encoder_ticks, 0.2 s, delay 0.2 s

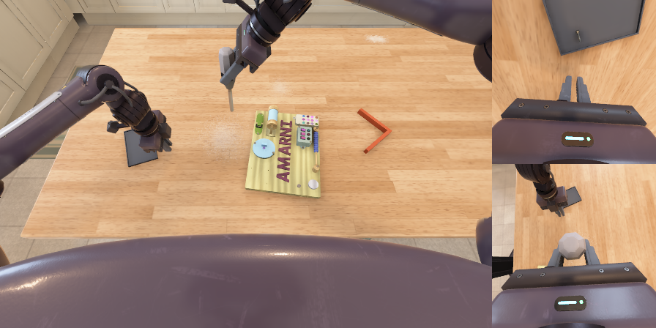R joints 100 24 -96 79 -55 28 66, 567 48 269, 0 60 -80, 100 0 0, 34. L joints 51 51 -59 92 -79 -23 31, 504 252 41, 13 -9 -99, 99 2 13, 10. Torso joints 711. Base. Head 0 62. Camera 121 1 643, 46 0 -89, 0 -100 0
3184,2321,956,2952,1417,2363,2800,34,2623,2628,1372,3092,1154,1781,2397,10,711,0,0,2048,2047,2754

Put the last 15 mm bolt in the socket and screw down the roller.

3183,2323,956,2954,1418,2362,2800,0,2772,2620,1199,2955,1135,1876,2628,10,713,0,0,2048,2048,2752
